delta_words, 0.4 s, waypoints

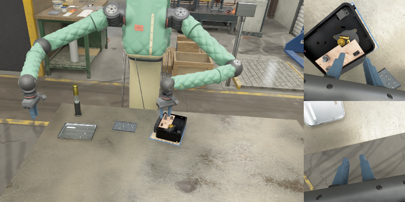R -618 870 1244, 1 100 0, -5 0 -100, 24. L 131 893 1338, 1 100 -1, -90 1 -43, 42. Base. Camera 1041, 3 51 86, 100 -5 0

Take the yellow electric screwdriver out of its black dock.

R right 0 L left 76 up 55 away 25 cw 4 open 3 B500500500
